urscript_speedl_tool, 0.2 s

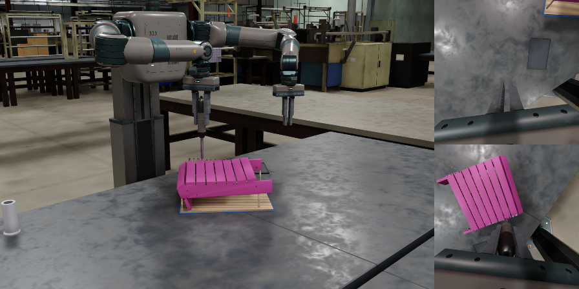R -61 333 1668, -1 100 0, -90 -1 43, 30. L 305 402 1974, 0 100 0, -97 0 -23, 12. Base. Camera 582, 0 24 97, 100 1 0

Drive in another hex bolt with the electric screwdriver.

speedl(in_tool([0.000, 0.000, 0.000, 0.00, 0.00, 0.00]), a=5) # right
rq_move(254) # right
speedl(in_tool([0.000, 0.000, 0.000, 0.00, 0.00, 0.00]), a=5) # left
rq_move(231) # left
set_base([0.000, 0.000, 0.00])
